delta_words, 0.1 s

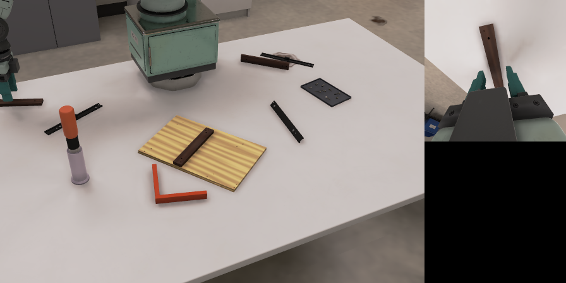R -623 839 1275, 0 100 0, 8 0 -100, 48. Camera 884, 1 63 78, 100 -2 0

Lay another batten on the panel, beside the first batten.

R right 2 down 18 away 1 tipaway 0
